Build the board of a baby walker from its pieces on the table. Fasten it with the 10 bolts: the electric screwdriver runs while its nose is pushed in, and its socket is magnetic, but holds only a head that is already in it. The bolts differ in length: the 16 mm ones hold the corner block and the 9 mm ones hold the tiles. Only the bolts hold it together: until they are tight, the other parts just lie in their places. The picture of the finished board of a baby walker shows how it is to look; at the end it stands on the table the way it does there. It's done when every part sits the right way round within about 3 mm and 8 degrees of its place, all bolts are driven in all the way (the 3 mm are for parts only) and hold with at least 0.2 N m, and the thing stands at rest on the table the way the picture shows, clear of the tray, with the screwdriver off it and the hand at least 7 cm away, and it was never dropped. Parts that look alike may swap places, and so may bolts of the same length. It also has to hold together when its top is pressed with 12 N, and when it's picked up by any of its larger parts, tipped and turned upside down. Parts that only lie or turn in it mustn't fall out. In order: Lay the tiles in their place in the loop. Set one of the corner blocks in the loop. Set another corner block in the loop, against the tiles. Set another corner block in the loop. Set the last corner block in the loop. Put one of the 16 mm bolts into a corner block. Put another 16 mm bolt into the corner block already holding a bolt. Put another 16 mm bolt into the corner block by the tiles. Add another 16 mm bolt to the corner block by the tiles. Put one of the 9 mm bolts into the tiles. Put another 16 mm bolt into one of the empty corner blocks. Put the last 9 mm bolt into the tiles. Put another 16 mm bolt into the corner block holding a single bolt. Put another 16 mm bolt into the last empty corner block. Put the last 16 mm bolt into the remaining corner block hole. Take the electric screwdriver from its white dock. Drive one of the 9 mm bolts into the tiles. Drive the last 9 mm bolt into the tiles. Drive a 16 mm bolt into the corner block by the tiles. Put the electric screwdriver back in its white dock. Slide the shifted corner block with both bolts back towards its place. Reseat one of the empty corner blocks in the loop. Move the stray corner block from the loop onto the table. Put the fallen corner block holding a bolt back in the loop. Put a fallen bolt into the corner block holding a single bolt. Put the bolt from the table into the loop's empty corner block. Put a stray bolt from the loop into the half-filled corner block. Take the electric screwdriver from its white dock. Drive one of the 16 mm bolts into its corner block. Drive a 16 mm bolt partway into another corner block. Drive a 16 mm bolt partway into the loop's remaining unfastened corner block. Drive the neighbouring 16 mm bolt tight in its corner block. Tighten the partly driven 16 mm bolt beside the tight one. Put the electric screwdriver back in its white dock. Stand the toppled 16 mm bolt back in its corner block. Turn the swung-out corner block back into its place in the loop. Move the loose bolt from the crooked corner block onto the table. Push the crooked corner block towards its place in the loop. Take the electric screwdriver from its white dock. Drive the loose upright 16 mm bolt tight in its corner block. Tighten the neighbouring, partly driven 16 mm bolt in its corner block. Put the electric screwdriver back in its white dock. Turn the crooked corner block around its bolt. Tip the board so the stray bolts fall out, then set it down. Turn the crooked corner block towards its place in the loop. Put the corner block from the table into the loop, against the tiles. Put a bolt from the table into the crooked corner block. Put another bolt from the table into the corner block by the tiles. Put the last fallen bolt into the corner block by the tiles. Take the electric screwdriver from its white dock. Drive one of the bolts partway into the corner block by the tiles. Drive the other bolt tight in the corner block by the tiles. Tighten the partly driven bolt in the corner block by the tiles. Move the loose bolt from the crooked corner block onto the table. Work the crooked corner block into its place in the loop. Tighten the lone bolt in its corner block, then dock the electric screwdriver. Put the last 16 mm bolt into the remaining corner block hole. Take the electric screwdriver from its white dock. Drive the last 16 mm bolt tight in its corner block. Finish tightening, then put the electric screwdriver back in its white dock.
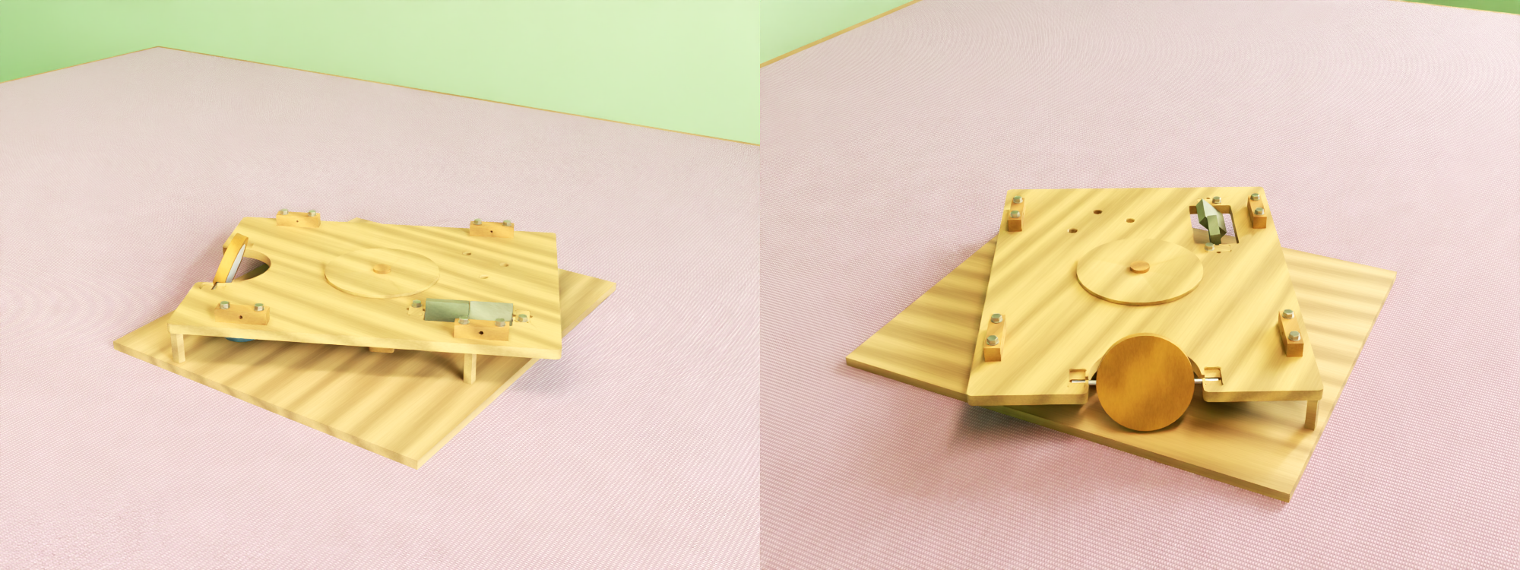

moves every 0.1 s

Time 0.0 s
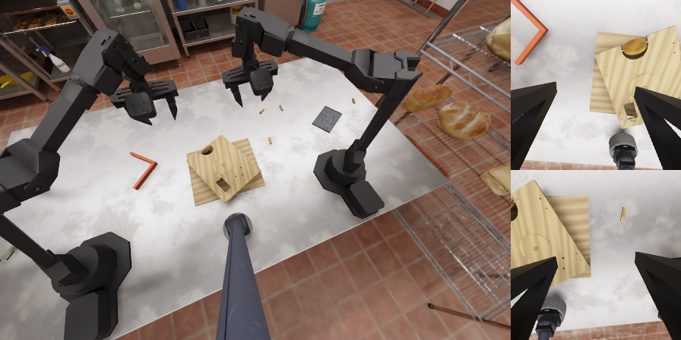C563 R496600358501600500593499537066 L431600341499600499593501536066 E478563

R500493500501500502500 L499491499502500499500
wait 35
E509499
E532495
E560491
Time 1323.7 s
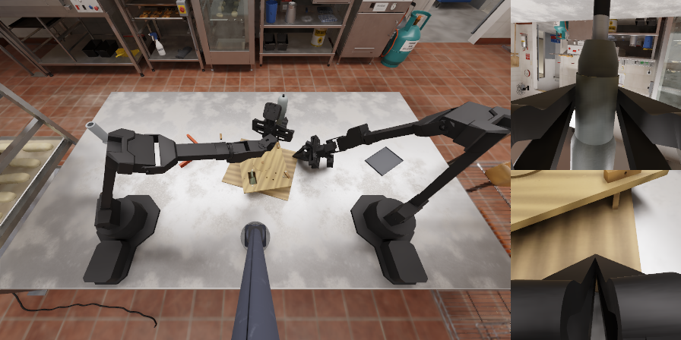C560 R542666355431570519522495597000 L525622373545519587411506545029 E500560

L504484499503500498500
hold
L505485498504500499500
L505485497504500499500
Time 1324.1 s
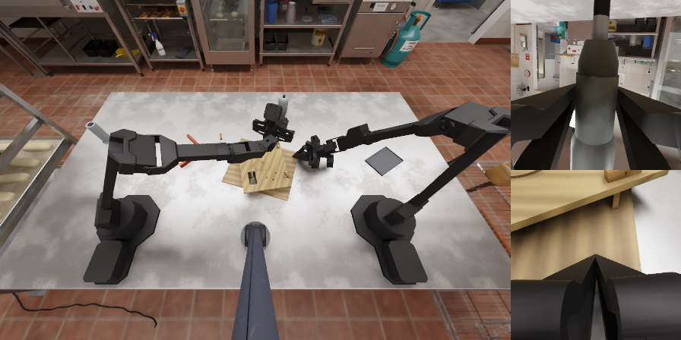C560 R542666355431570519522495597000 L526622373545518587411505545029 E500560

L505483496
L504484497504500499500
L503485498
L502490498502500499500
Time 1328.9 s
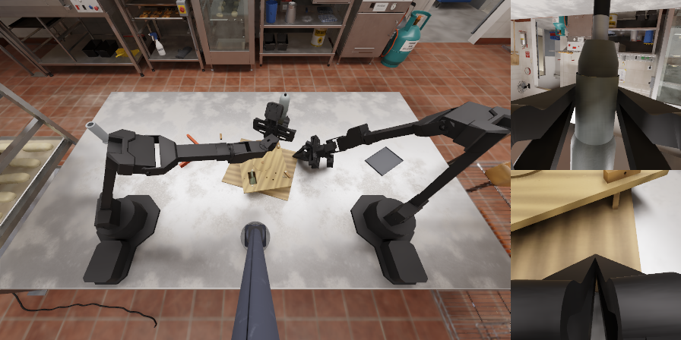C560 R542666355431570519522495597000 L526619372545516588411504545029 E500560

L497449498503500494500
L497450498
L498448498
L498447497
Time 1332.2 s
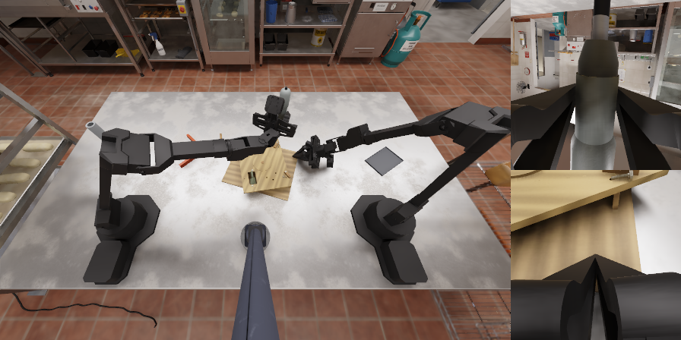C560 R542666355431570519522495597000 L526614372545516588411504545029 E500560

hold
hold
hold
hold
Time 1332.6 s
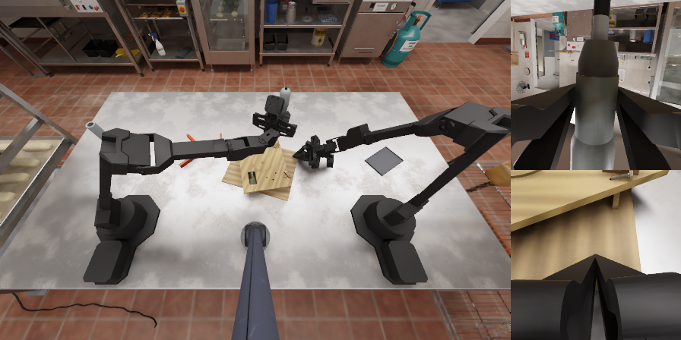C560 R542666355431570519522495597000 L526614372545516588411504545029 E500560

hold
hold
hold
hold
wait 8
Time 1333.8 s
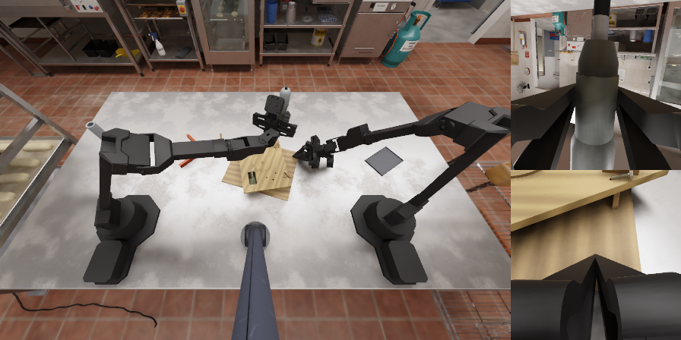C560 R542666355431570519522495597000 L526613372545516588411504545029 E500560

hold
hold
hold
hold
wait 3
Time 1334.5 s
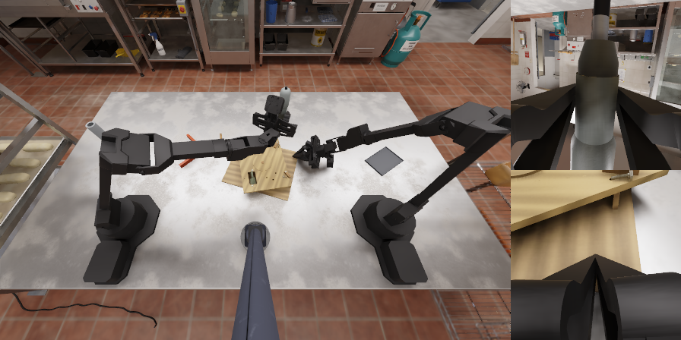C560 R542666355431570519522495597000 L526613372545516588411504545029 E500560

hold
hold
hold
hold
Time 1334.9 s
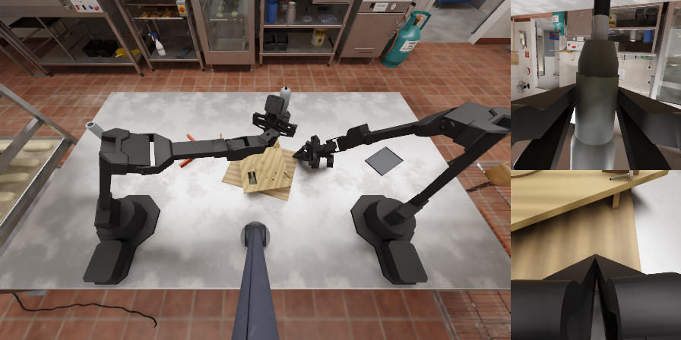C560 R542666355431570519522495597000 L526613372545516588411504545029 E500560

L498462498504502494500
L498461497504504494500
L498459496505508494500
L498457495505511494500
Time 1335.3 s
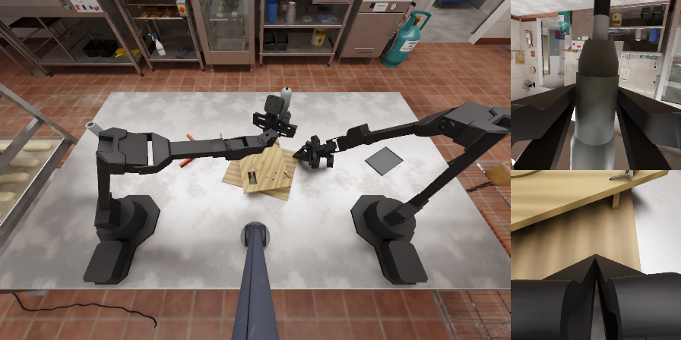C560 R542666355431570519522495597000 L527613371549515586413504549029 E500560

L499457494505513494500
L499458492505514495500
L498462490504515496500
L498464488504514497500
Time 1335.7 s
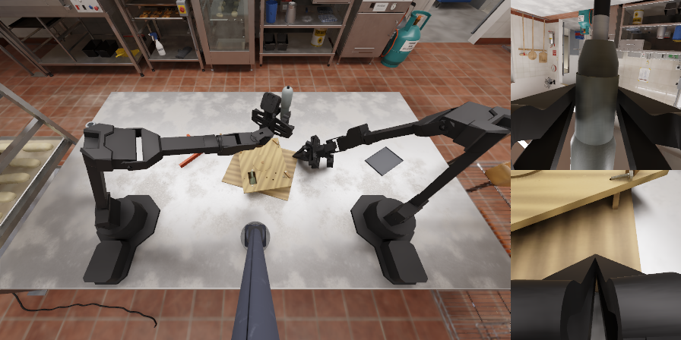C560 R542666355431570519522495597000 L528611369562515577422504562029 E500560

L496466488503512497500
L495468490503510497500
L495473492502508497500
L495478495502506497500
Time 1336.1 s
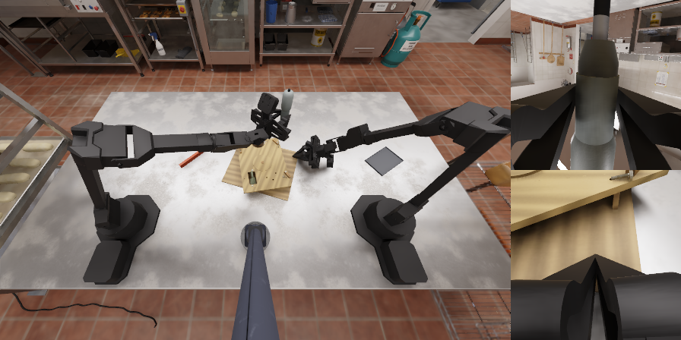C560 R542666355431570519522495597000 L528612366570517570429504570029 E500560

L497490498502504498500
L499497500502502499500
L500495501
hold
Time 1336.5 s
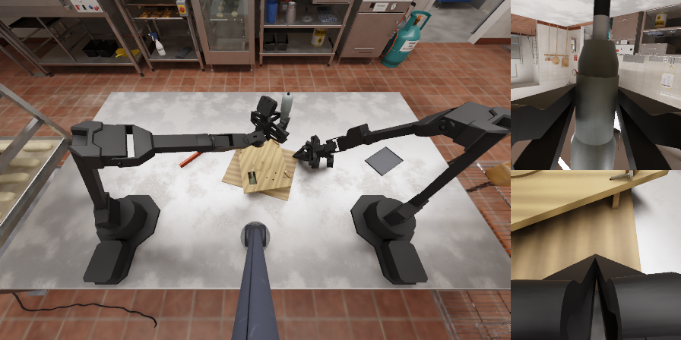C560 R542666355431570519522495597000 L528615365571517568431503572029 E500560

hold
L499489502
L499488502502499498500
hold
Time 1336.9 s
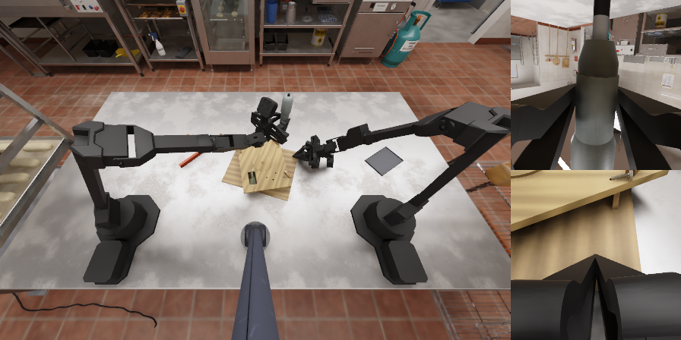C560 R542666355431570519522495597000 L528616365571518568431503572029 E500560

hold
hold
hold
hold
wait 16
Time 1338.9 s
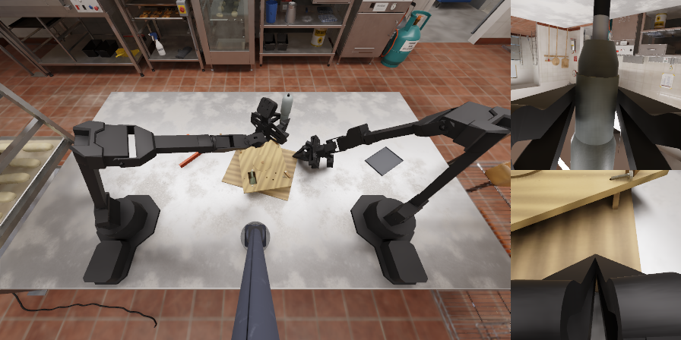C560 R542666355431570519522495597000 L528616365571518568430503572029 E500560

hold
hold
hold
hold
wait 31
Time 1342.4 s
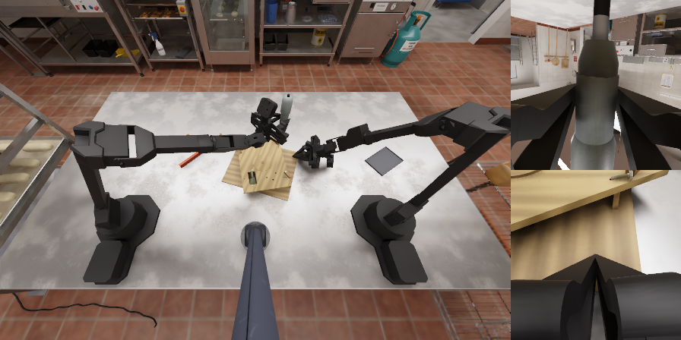C560 R542666355431570519522495597000 L528616365571518568430503572029 E500560

hold
hold
hold
hold
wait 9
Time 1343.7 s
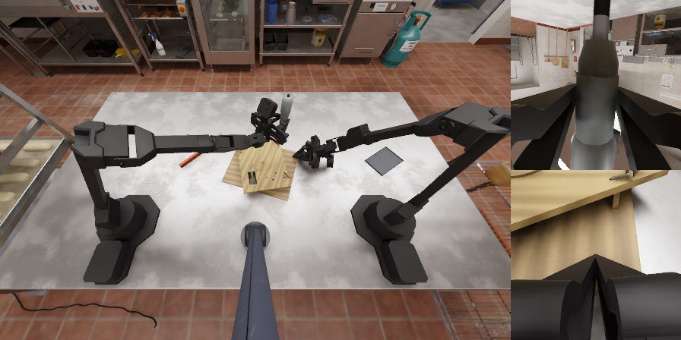C560 R542666355431570519522495597000 L528617365571518568430503572029 E500560

hold
hold
hold
hold
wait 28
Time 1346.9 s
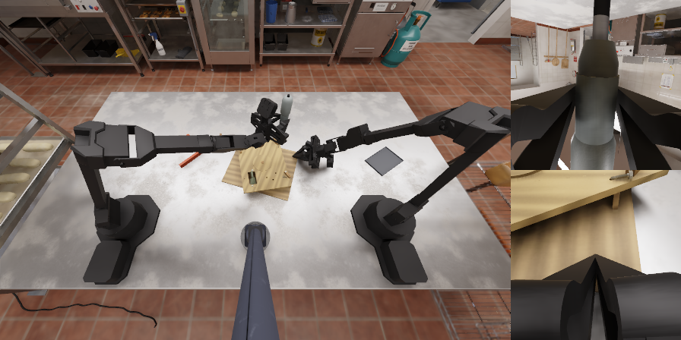C560 R542666355431570519522495597000 L528617365571518568430503572029 E500560

hold
hold
hold
hold
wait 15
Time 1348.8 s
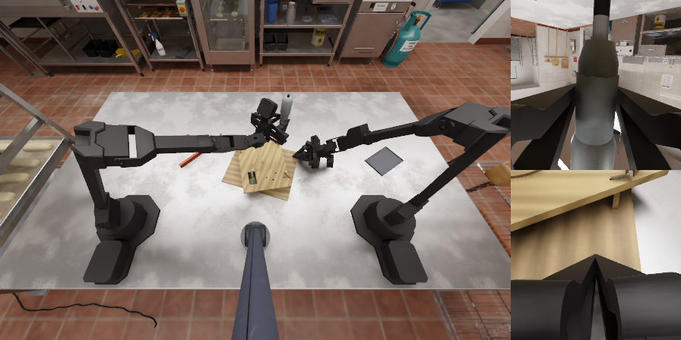C560 R542666355431570519522495597000 L528617365571518568430503572029 E500560

hold
hold
hold
hold
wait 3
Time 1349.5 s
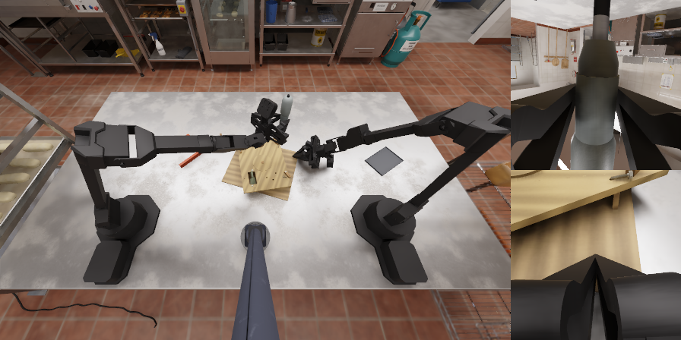C560 R542666355431570519522495597000 L528617365571518568430503572029 E500560

hold
hold
hold
hold
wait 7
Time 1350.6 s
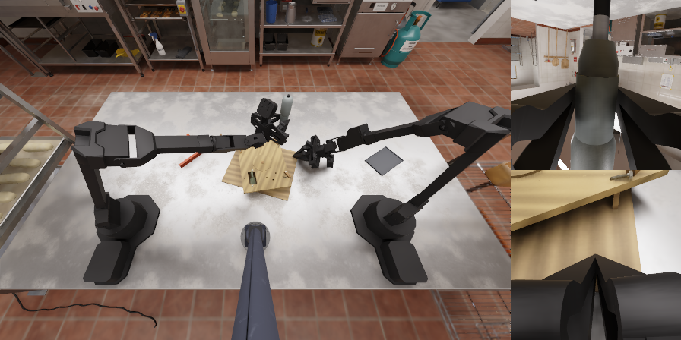C560 R542666355431570519522495597000 L528617365571518568430503572029 E500560

hold
hold
hold
hold
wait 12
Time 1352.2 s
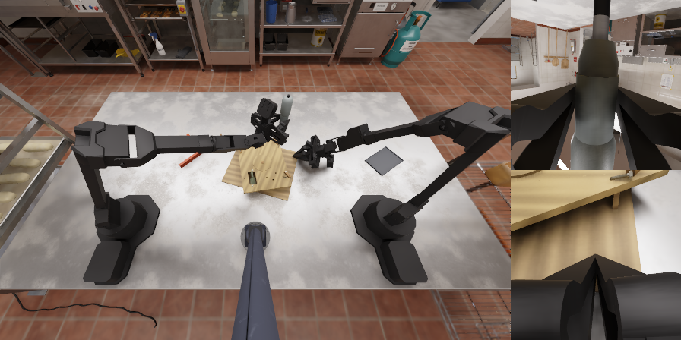C560 R542666355431570519522495597000 L528617365571518568430503572029 E500560

hold
hold
hold
hold
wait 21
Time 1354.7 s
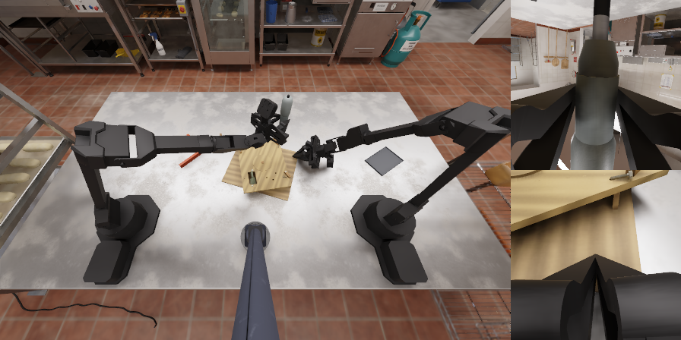C560 R542666355431570519522495597000 L528617365571518568430503572029 E500560

hold
hold
hold
hold
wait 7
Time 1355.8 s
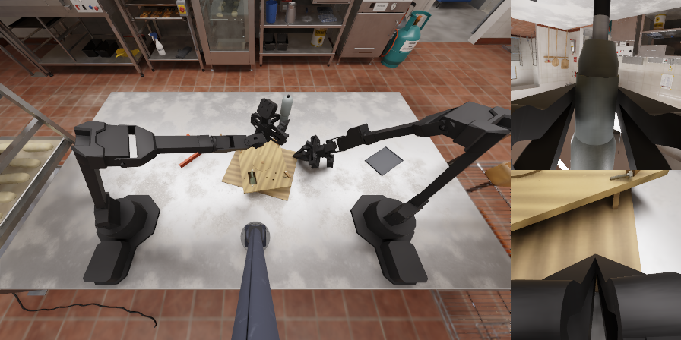C560 R542666355431570519522495597000 L528617365571518568430503572029 E500560

hold
hold
hold
hold
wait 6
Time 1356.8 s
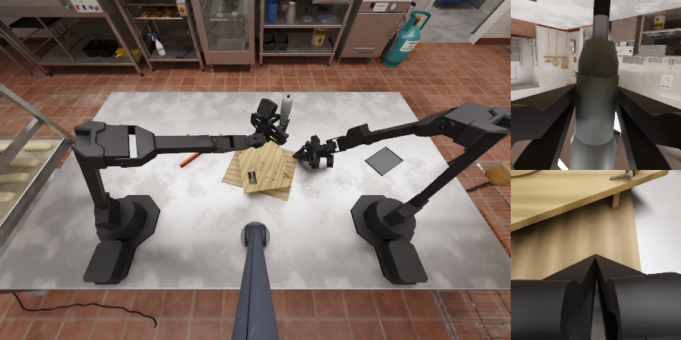C560 R542666355431570519522495597000 L528617365571518568430503572029 E500560

hold
hold
hold
R502505497 L500478501
R500499501500500500500 L499464500503500495500
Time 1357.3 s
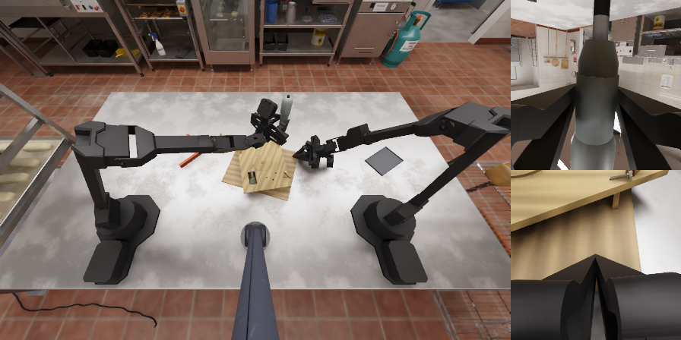C560 R542666355431570519522496597000 L528617366571519568430502572029 E500560

R497494504502500501500 L498450500504499493500
R497493504 L494442502504495490500
L489437504505490488500
R497493504 L482438507505485486500
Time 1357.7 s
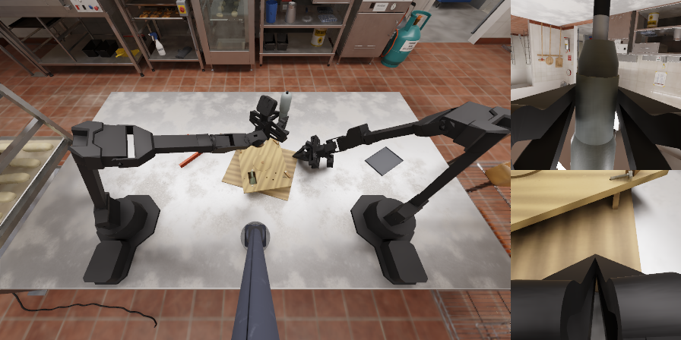C560 R542666355431570519522496597000 L526613367567516573426503567029 E500560

R497491505 L476443508505481486500
R496485506503500502500 L471449508504479487500
R496477508504500502500 L467453507503478488500
R494465509505500503500 L464460505503477490500
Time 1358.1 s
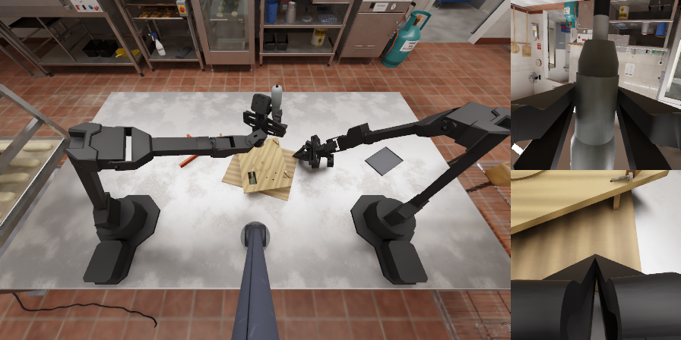C560 R542665355431570519522496597000 L518609370550511586413507549029 E500560

R488456510 L462467503502477491500
R474455509504497503500 L460471499502477493500
R459458508503493502500 L459474496501477494500
R446462506504490502500 L459475494501477495500
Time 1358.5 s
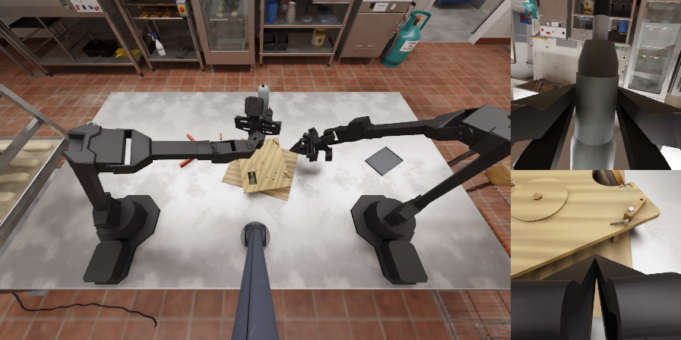C560 R535654357429569517521497598000 L507609370526511596404509525029 E500560

R443469505505490502500 L459475491500477496500
R453489503504492501500 L458477489500478497500
R467507501503494500500 L458479486499478497500
R483517501 L459479484499479497500
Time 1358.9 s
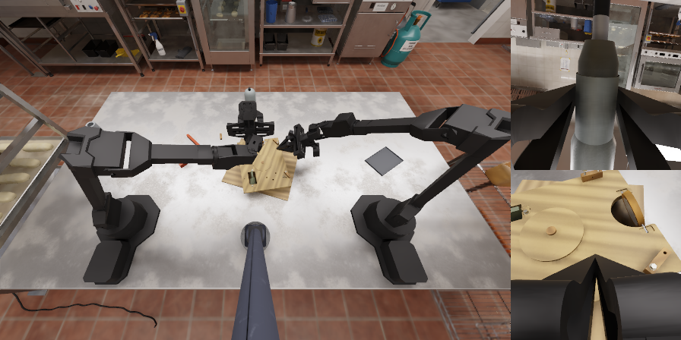C560 R522653357428569512511494599000 L495610368502513599400508501029 E500560

R494517501501499500500 L461481482499480499500
R498512501 L465481483499482499500
R500509500 L470484485499485499500
R502508499499501500500 L478492489499489500500
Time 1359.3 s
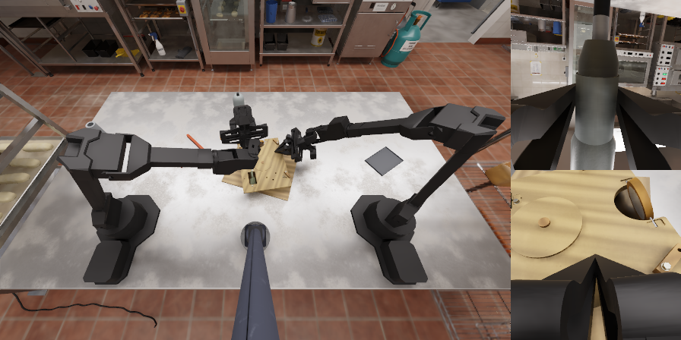C560 R521658357428569512511494599000 L485612363482516597402504481029 E500560

R502506499 L486501492500492500500
R502504499499501499500 L492504495
R504506499 L497506496501498499500
R504507498499500498500 L499503497
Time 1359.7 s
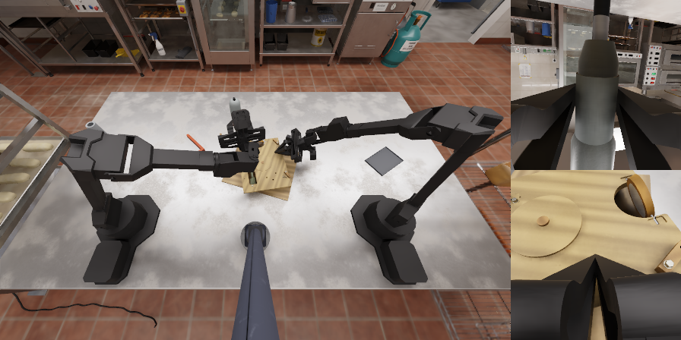C560 R521658357428568512511494599000 L482615361477517596403503476029 E500560

R505509497499500497500 L500498498
hold
hold
hold
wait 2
